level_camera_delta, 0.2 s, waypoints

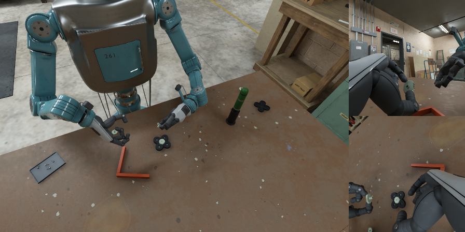R -154 585 393, 80 33 50, 14 70 -70, 25, tips 16 20 106, 16 74 108, 6 44 74. L -41 590 402, -80 48 -36, 0 60 80, 12, tips 17 -28 107, 17 -65 108, 6 -45 64. Base. Camera 744, 2 79 61, 100 -3 0

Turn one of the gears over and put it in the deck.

R487512509487493511501t500500500i500500500m500500500 L505512501506503482488t500497499i500504499m500500500 B500500500
